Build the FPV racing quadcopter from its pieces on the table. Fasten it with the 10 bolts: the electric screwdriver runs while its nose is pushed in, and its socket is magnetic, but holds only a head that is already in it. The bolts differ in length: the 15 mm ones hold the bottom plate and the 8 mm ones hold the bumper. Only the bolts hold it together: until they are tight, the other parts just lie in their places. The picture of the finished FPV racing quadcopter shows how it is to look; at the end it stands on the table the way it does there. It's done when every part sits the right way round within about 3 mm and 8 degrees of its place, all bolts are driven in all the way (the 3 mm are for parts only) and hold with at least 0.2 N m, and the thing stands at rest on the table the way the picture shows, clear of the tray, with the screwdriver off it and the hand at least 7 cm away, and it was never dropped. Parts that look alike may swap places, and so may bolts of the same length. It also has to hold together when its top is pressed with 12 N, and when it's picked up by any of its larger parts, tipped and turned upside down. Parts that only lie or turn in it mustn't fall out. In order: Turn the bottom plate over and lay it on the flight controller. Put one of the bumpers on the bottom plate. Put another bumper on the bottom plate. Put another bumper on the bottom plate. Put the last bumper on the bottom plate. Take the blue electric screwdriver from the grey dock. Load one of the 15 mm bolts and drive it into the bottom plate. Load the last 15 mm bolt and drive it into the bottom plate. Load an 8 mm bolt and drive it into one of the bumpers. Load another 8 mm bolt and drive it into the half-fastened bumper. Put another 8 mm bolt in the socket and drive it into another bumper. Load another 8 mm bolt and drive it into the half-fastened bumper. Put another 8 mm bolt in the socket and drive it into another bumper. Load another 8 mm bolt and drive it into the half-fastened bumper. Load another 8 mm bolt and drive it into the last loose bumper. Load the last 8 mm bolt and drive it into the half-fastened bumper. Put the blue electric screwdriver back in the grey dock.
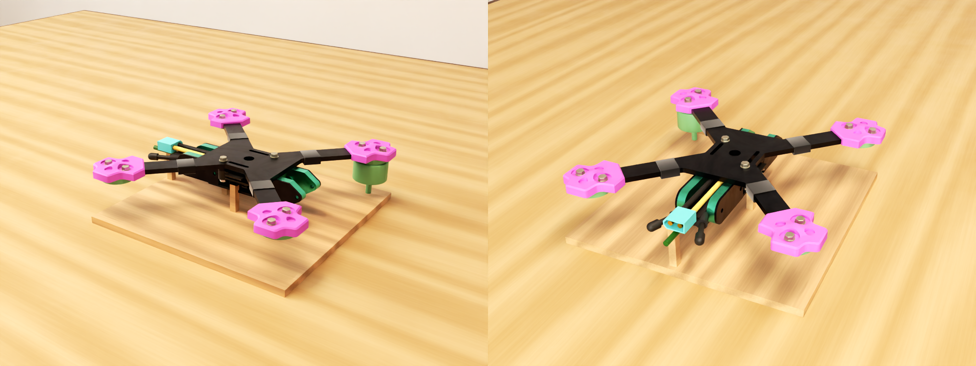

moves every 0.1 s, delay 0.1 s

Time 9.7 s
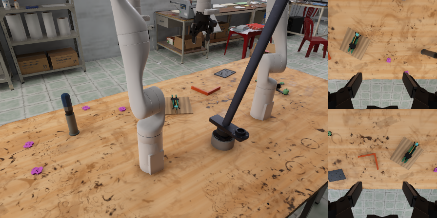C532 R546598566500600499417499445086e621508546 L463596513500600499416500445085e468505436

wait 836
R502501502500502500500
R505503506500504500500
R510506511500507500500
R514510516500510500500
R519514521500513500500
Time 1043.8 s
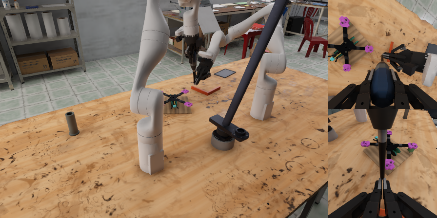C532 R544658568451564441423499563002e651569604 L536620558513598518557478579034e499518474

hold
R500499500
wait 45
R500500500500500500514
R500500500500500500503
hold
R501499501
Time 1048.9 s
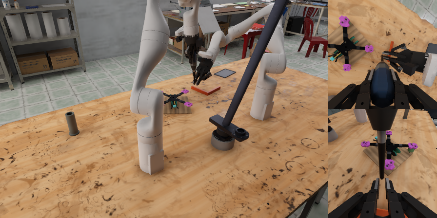C532 R544658568451564441423499563022e651569604 L536620558513598517557478579034e499519474

R502498502 L499496498
R501497502 L499496494499500501500
R499496500 L497497488
R496496497 L496497480498500502500
R491496493 L494497473497500503500
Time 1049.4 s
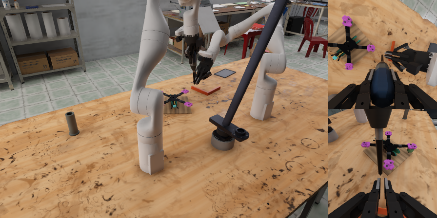C532 R544657568451564441423499563008e651568604 L536620555512598516557480579034e499518473

R484496488 L493498467495500504500
R478497483 L492500463494500505500
R473498478 L493502459494500505500
R469499474 L494504459494500505500
R468498473 L493505462495500504500
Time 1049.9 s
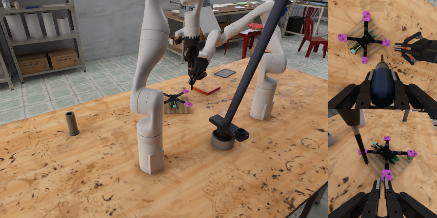C532 R535655561451564440422500563008e642566605 L532619538505600508558490581034e498513463

R469499473 L494505469495500503500
R470500474 L495505477496500502500
R472502475 L497505484497500502500
R476504477 L499505491
R480506480 L500504497
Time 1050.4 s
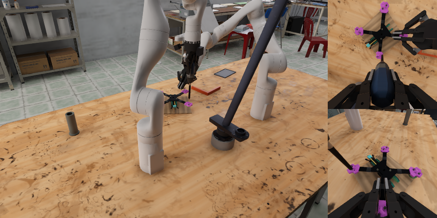C532 R518655546452564440422500563008e624565606 L529623523500600501558500581034e498510458

R484507485 L499503499
R488507489 L499502500
R493507493
R496506495
R498504497
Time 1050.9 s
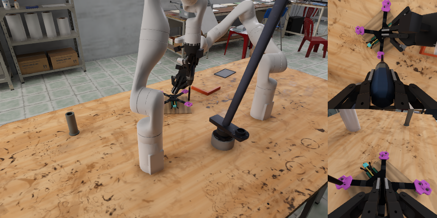C532 R511659539451564441422500563008e613566607 L529625522499600500558500581034e498510458

R499502499
hold
R500501500
hold
R500500500
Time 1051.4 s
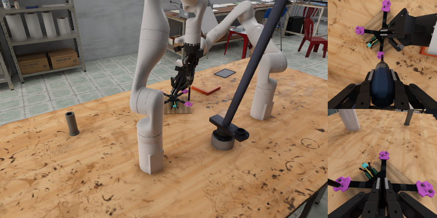C532 R510660538451564441423500563008e612567607 L529625522500600500558500581034e498510458

hold
hold
hold
hold
hold
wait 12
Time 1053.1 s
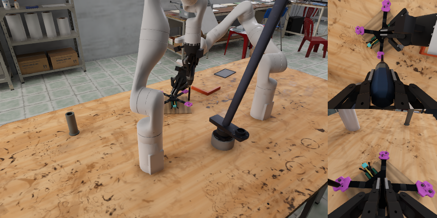C532 R510660538451564441423500563008e612567607 L529625522500600500558500581034e498510458

hold
hold
hold
hold
hold
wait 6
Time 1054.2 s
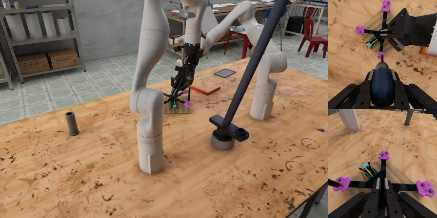C532 R510660538451564441423500563008e612567607 L529625522500600500558500581034e498510458

hold
hold
hold
hold
hold
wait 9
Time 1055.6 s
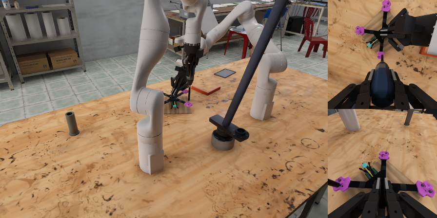C532 R510660538451564441423500563008e612567607 L529625522500600500558500581034e498510458

hold
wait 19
R500501500 L500500500
R500502500 L500501500
R500504500 L499502499
R500505501 L499502499
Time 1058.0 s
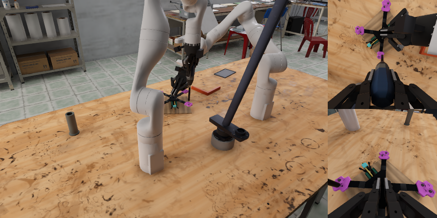C532 R510660538451564441423500563008e612567607 L529625522500600500558500581034e498510458

R500505501
R500504500 L500500500
R500503500
R500502500
R500502500
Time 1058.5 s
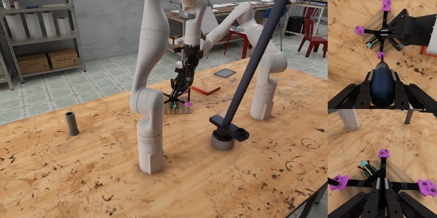C532 R510662538451564441423500563008e611569608 L529626522500600500558500581034e498510458

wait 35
L500500500
L500501500
hold
L500500500
L500500500
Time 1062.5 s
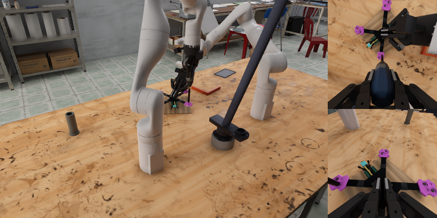C532 R510662538451564441423500563008e612569608 L529626521500600500558500581034e498511458

L499501500
L499501500
hold
L500500500
hold
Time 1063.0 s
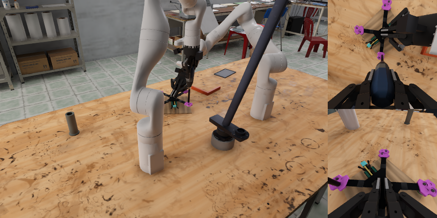C532 R510662538451564441423500563008e612569608 L529627522500600500558500581034e498511459

hold
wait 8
L500499500500500501500
hold
hold
hold
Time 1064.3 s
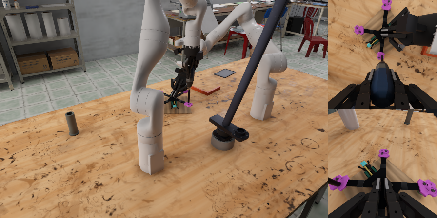C532 R510662538451564441423500563008e612569608 L529627521499600500558500581034e499511459

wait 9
L500500500
L500502500
L500505500
L499506500
L499506500
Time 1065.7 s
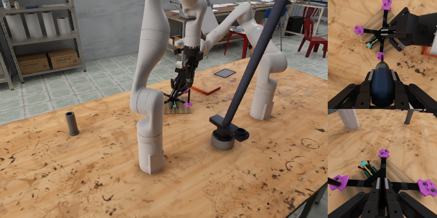C532 R510662538451564441423500563008e612569608 L529628522499600500558500581034e499511459

hold
hold
L500505500
hold
L499505500
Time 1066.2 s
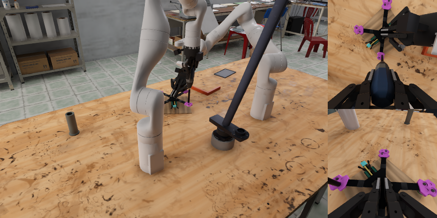C532 R510662538451564441423500563008e612569608 L529628522499600500558500581034e499511459

hold
hold
hold
hold
hold
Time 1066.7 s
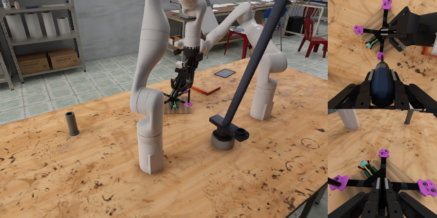C532 R510662538451564441423500563008e612569608 L529628522500600500558500581034e499511459

L500505499
hold
L499505500
L499505500
hold
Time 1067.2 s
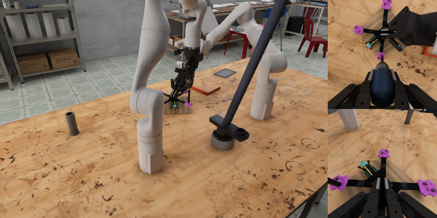C532 R510662538451564441423500563008e612569608 L529629522499600500558500581034e499511459

hold
hold
hold
L499505500
L499506500
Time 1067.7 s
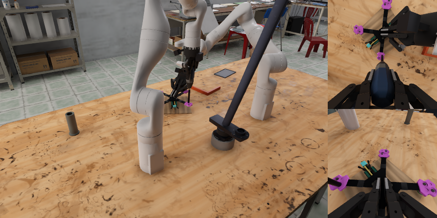C532 R510662538451564441423500563008e612569608 L529629522499600500558500581034e499511460

hold
hold
hold
hold
hold
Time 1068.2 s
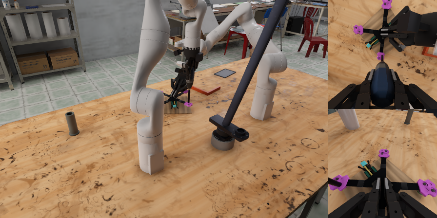C532 R510662538451564441423500563008e612569608 L529629522500600500558500581034e499511460

L500506500
hold
L499505500
hold
hold
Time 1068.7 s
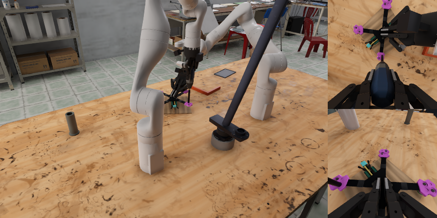C532 R510662538451564441423500563008e612569608 L529629522499600500558500581034e499511460

hold
hold
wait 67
L500504499
L500503499
L500502499
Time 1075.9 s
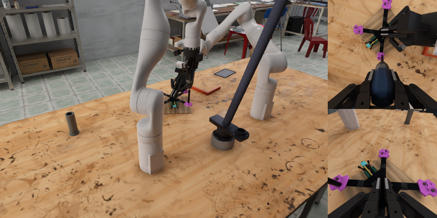C532 R510662538451564441423500563008e612569608 L529629522499600500558500581034e499511460

L499500500
L499498499
L499496499
L500492499
L500485500
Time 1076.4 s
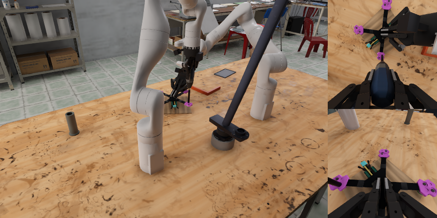C532 R510662538451564441423500563008e612569608 L529628521500600501558500581034e499511459

R501500501 L500481500
R502497503 L499480499
R505493505 L497478499
R508488509 L492476499
R513485514 L485477497
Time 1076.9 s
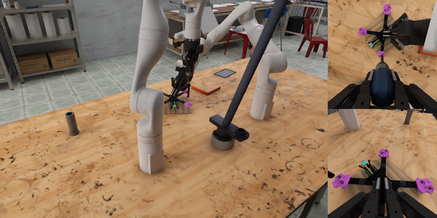C532 R511661539451564441423500563008e613568608 L528618521499600501558500581034e497509455

R517482519 L476479495
R522482522 L468481494
R526482525 L460487494
R531483529 L454491494
R532483531 L450494497
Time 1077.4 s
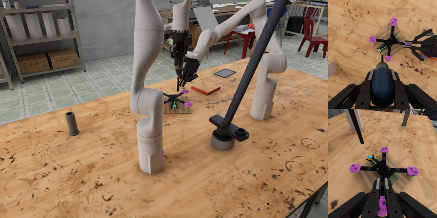C532 R523651551451564441423499564008e629563606 L512609518499600500559500581034e491506447

R531483531 L449496501
R530483530 L449497503
R531483531 L448498502
R532484532 L450498501
R531485531 L452499499
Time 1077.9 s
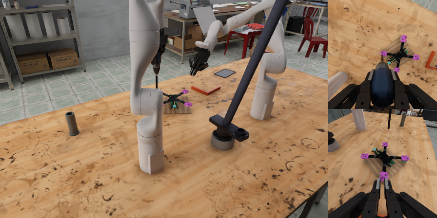C532 R539642568451564441423499564008e648560601 L485607518499600500558500581034e484505442

R530486528 L453499496
R527486526 L451499493
R523488523 L450499491
R519491517 L450499489
R514494512 L451499486
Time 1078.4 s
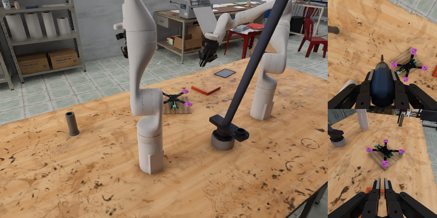C532 R553634582451564441423499564008e659559596 L459607514500600500559500581034e480504442

R509496508 L452499483
R506498504 L452499480
L452498477
L452498475
R500501500 L455498474
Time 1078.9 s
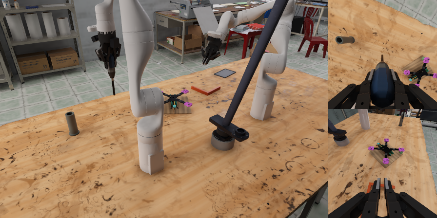C532 R557633585451564441423499563008e662559595 L433607503500600500558500581034e475505440

L457499472
L458499469
L458499467
L459498467
L460498468
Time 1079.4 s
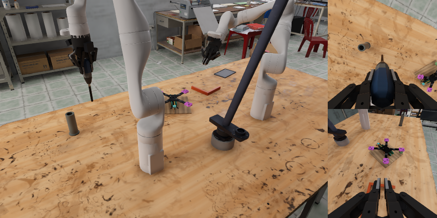C532 R557633585451564441423499563008e662559595 L410607487500600500559500581034e470505439

L462499471
L467500476
L473499482
L480499488
L487500492
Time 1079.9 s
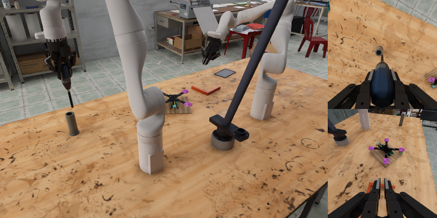C532 R557633585451564441423499563008e662559595 L393607474500600500558500581034e462506440

L493499495
L497499498
L499499500
hold
hold
hold
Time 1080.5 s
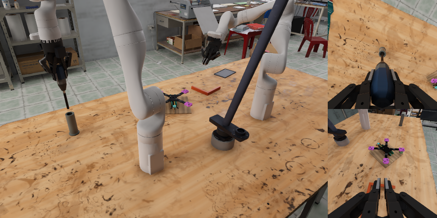C532 R557633585451564441423499563008e662559595 L390607472500600500558500581034e460507441

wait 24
L500500500
L500501500
L500504500
L500508500
L500513501
L501518501
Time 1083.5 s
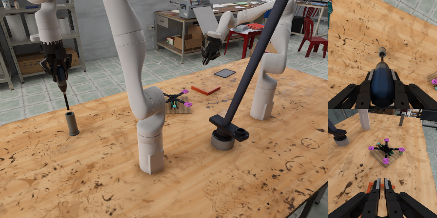C532 R557633585451564441423499563008e662559595 L390609472500600500558500581034e460507442

L501522501
L500526500
L500528500
L500529500500500499500
L500527500
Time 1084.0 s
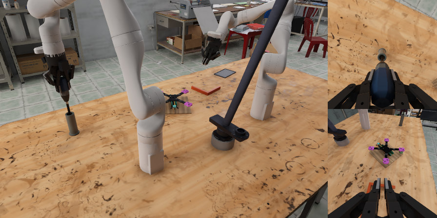C532 R557633585451564441423499563008e662559595 L390622473500600500558500581034e456509445

L499527499
L500523499
L500518499
L500511500
L500506500
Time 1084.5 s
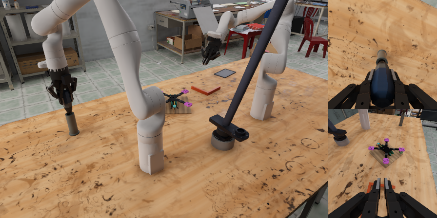C532 R557633585451564441423499563008e662559595 L390636472501600500558500581034e451512449

L500502500
hold
hold
L500499500
hold
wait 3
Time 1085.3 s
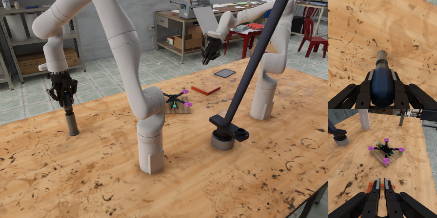C532 R557633585451564441423499563008e662559595 L390638472501600500559500581034e450512449

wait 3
L500500500
hold
L500501500
L500502500
L500503500
L501503500
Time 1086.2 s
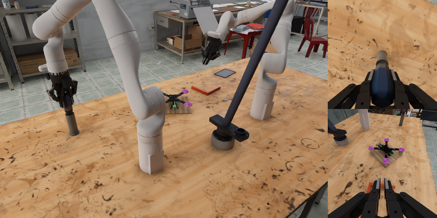C532 R557633585451564441423499563008e662559595 L390639472500600500558500581034e449513450

hold
L500499500
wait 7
L500499500500500500508
hold
L501499501500500500526
L501500500
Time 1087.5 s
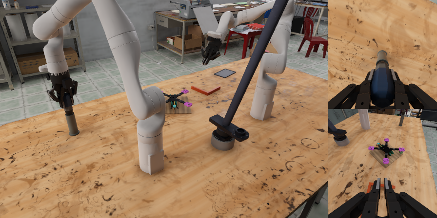C532 R557633585451564441423499563008e662559595 L390639472500600500558500581040e449513450

L500501500
hold
hold
L500499500
L500496500
L501491500
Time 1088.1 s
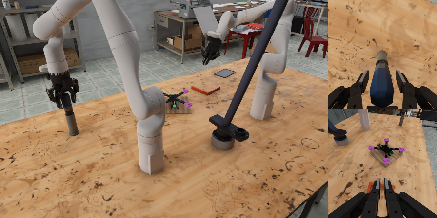C532 R557633585451564441423499563008e662559595 L390639472501600500559500581060e449513450

L501486500
L501481500
L500477501
L499474502
L500472501
